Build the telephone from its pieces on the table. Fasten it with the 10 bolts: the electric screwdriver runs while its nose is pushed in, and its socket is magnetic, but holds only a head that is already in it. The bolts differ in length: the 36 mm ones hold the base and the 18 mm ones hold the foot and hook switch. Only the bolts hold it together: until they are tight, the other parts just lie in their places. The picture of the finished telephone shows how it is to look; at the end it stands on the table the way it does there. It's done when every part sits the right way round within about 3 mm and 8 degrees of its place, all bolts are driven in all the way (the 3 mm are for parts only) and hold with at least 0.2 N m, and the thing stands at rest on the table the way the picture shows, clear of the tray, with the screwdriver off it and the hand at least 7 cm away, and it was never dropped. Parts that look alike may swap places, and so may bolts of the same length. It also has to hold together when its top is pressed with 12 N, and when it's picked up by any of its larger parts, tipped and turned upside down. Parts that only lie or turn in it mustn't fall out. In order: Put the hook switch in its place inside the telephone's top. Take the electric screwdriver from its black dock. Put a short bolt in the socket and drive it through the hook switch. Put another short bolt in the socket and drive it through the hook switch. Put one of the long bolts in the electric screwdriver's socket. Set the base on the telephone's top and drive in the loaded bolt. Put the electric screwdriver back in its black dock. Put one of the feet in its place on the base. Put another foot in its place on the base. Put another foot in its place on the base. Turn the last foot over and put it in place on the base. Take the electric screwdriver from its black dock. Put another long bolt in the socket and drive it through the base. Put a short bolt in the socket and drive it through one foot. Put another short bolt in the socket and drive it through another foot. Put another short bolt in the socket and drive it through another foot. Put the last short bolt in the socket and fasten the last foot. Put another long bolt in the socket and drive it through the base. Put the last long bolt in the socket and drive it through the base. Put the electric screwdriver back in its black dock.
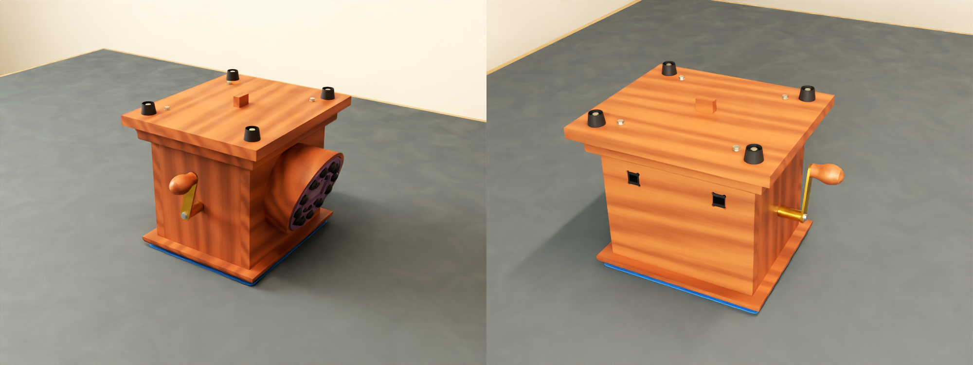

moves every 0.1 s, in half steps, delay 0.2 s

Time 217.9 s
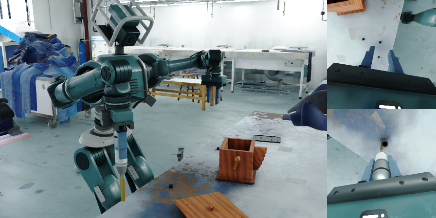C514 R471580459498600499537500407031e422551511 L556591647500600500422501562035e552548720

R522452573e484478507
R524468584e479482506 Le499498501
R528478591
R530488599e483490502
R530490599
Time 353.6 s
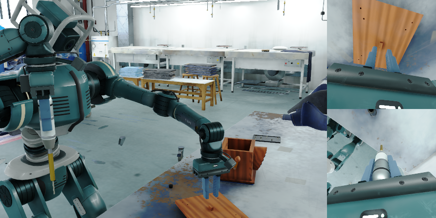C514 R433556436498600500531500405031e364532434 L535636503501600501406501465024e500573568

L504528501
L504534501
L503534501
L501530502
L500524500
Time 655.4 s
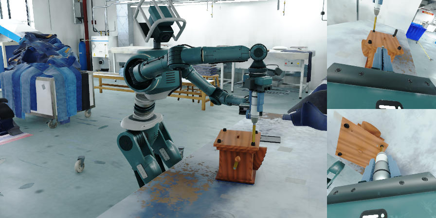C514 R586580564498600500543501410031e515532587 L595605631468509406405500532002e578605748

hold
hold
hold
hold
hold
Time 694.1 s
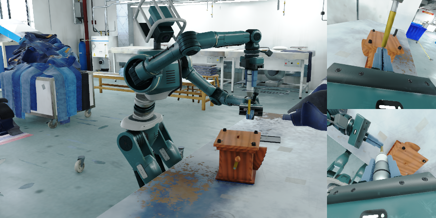C514 R596569630499600501543501410031e526519605 L595606631468510406405500532002e578605748

R500518500
R500514500
R500510500
hold
hold
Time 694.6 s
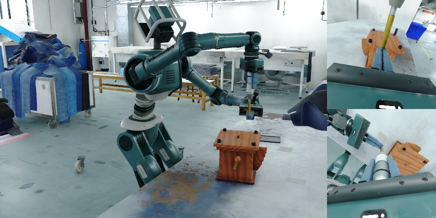C514 R597571630499600501543501410031e526520604 L595606631468510406405500532002e579605748

R499506502
R499502502
R500498500
R500498500e497492505
R500500500
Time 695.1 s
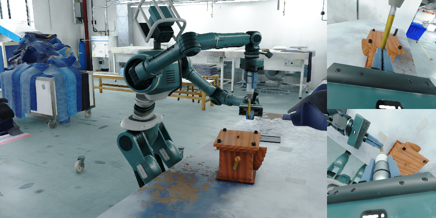C514 R597570630499600501543501410031e526520604 L595606631468510406405500532003e579605748

hold
R499502502
hold
hold
hold
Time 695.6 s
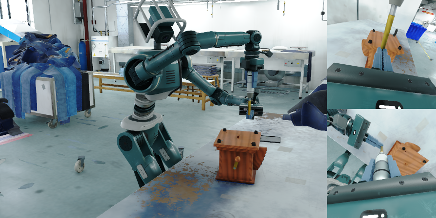C514 R597569630499600500543501410031e526518605 L595605631468510406405500532002e579605748

hold
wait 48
L500498500498502499515
L500498500498502499512
L498498499499500502500
hold
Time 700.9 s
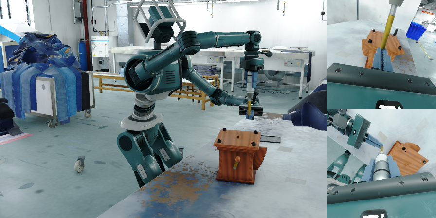C514 R597570631499600500543501410031e526518605 L595606631468510406405500532007e579605748

hold
hold
hold
hold
R500496500
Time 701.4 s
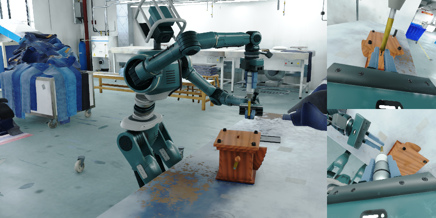C514 R597570630499600500543501410031e526519605 L595605631468509406405500532014e578605748

R500492500
R499488497
R496484495 L501500503
R490482486 L502500508
R478480471 L504500515
R468482457 L507500522505500503497
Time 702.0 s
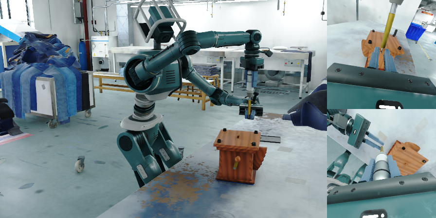C514 R596568630499600500543501410031e525518605 L595605631468509406405500532014e578605748

R456490447 L511502531512500511500
R450498438 L514506540519500518500
R444502429 L517514547531500530500
R440502424 L518518545540500541500
R437504417 L517524543550496548500
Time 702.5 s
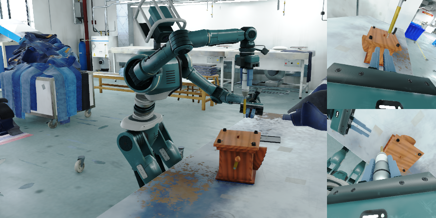C514 R588566618499600500543501410031e516517596 L597606638467514407406491532011e580603754

R438506416e429510455 L516526542555492551500
R442506418 L517526543556488549500
R442504418 L517526543559482549500
R441506422 L517524540558478546500
R445506427 L517524540560472543500
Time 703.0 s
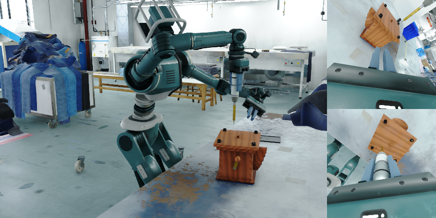C514 R572567597499600501543501410031e498520583 L602611649461538416419443512011e587591760

R451508436 L517524543560466540500
R459508446 L519524544559462537500
R466508458e463510490 L518524545559456534500
R475506469 L519524544558452532500
R483502482 L519524544556448528500
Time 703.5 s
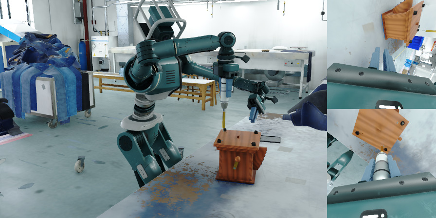C514 R558570579499600501543501410031e484526576 L606617659461564433450425457011e592580762

R492500490 L518522541554446524500
L517522543552442520500
R498498499 L518522541549438516500
L518522541546436514500
L518520541544436510500
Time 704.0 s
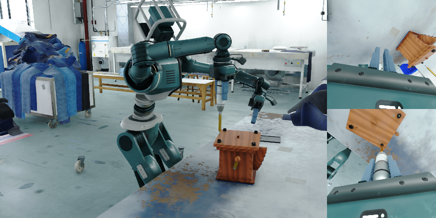C514 R554571574499600500543501410031e480527575 L612623670471584454499452412011e594570763

L519518539539436507500
L521518538537434503500
L518518538536432500500
L518520538534430496500
L518520538531432494500
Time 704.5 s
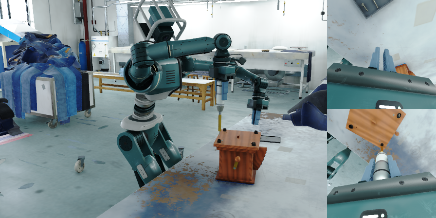C514 R554571574499600500543501410031e480527575 L618629680484595475554487417011e595563763

L517526536526438493500
L514532529521450494500
L511538524515464496500
L505542518509478497500
L502536508504488498500
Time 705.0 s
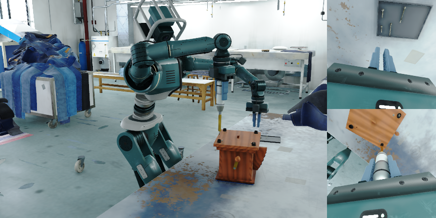C514 R554571574499600500543501410031e480527575 L623636690497600495590501457011e596561761

L499528504503496499500
L500516500
L500506500
L500502500
hold
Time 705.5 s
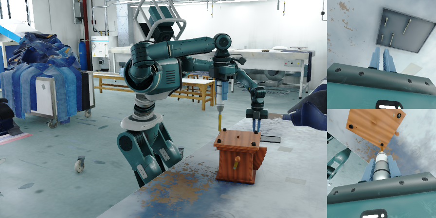C514 R554571574499600500543501410031e480527575 L623644692499600500595501468011e596564759

hold
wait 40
R500504500 L501506503
R500514500 L500516507
R500522500 L503526514
R498524499 L503532517
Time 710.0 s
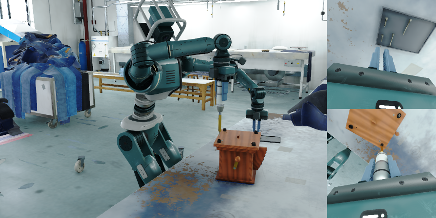C514 R554571574499600500543501410031e480528575 L623645692499600500595501467011e596565759

R498520499 L504532515
R498516499 L501528513
R500512500 L499520509
R500510500 L499514504
R500506500 L502510501
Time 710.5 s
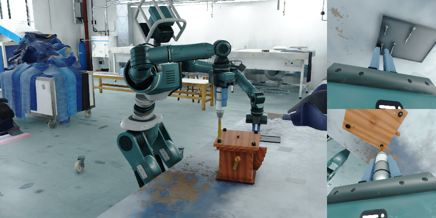C514 R554577574499600500543501410031e479530574 L624653696499600500595501467011e595568760

L503506499
L503504499
L504502498
L504506498
L504508498e501496496
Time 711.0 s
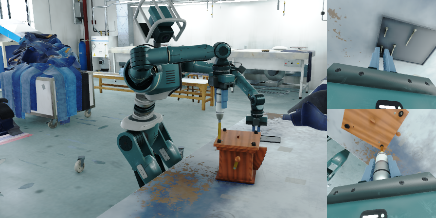C514 R554579574499600500543501410031e479531574 L624654696498600500595501467011e595569760

hold
L503508499
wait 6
L503506499
L501496498
L500490500
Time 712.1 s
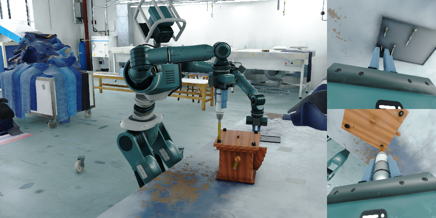C514 R554579574499600500543501410031e479531574 L624654696498600500594502467011e595569759

L499496502
L499504502
hold
L503504499
L506504499
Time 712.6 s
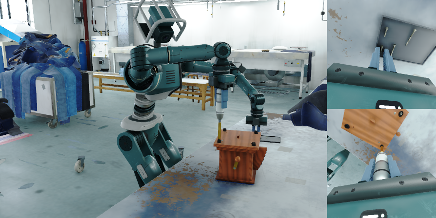C514 R554579574499600500543501410031e479531574 L624654696499600500595501467011e595568759

hold
L504508498
hold
hold
L500504500
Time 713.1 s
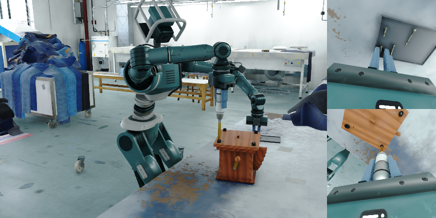C514 R554578574499600500543501410031e479531574 L625655696498600500595501467011e595569759

L500502500
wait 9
L500502500500500500497
hold
hold
L499502502500500500497
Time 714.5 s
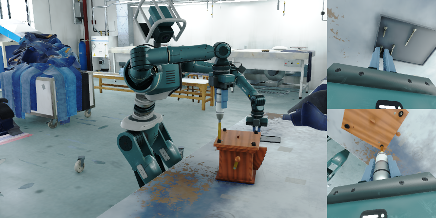C514 R554579574499600500543501410031e479531574 L625655696499600500595501467010e595569759

hold
hold
L500502500
R498498499
R498502499
R497508501
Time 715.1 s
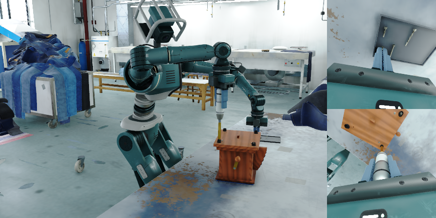C514 R554579574499600500543501410031e479531574 L625655696499600500595501467001e595569759

R499512502
R500516500500500500500
R501516498
R503514499
L500500500
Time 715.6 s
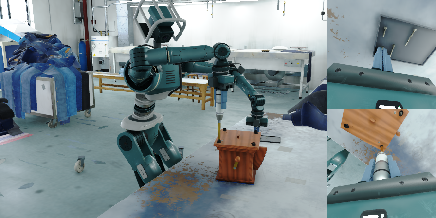C514 R554580574499600500543500410031e479531574 L625655696499600500595501467001e595569759

L500494500
R503512499 L500484500
L501470498
R500514500 L501460498499502502500
R498514499 L501452496496510502500
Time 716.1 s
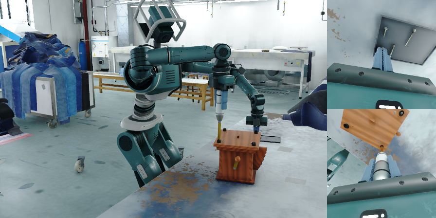C514 R554580574498600500543501410031e479531574 L625654696499600500595501467001e595568759

R498514496 L496452488492520502500
L491454477488532504500
R499514494 L486464467482546505500
R501514496 L483470457477560506500
L479476455472566506508
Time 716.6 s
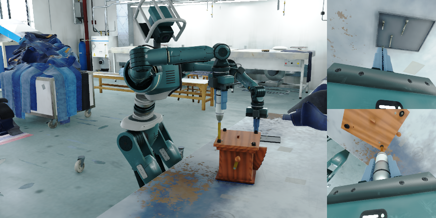C514 R554580574499600500543501410031e479531574 L624642694497600494589500455001e595564763

L479478452467570502500
R503516499 L479480452467568499500
L481480453466566497500
L479478452463564494500
L480476451458564491500
